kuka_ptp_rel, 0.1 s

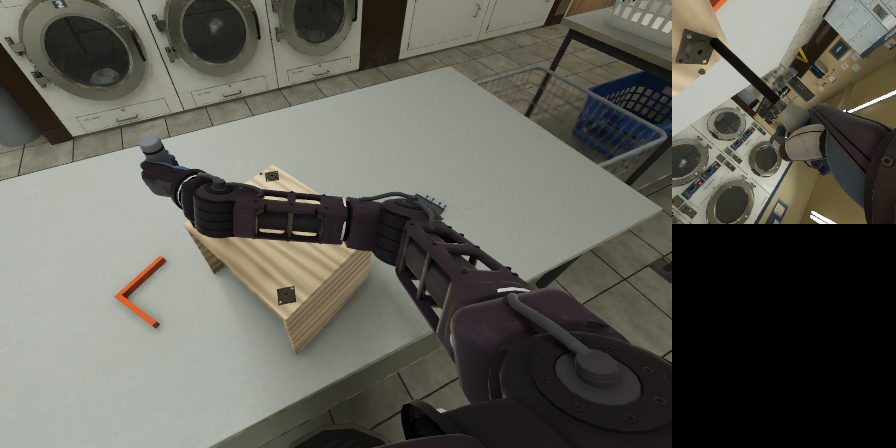R joints 56 20 -68 96 -10 -49 -25, 641 30 324, 96 -26 -8, 25 96 -13, 0, tips 30 53 86, 16 30 60, 4 29 60, -7 25 56, -18 24 55. Torso joints 740. Base. Head -26 51. Camera 119 -35 695, 56 -27 -78, -44 -90 0

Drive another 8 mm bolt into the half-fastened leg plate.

PTP_REL {A1 0.32, A2 0.14, A3 0.13, A4 0.45, A5 0.58, A6 -0.39, A7 -0.33}
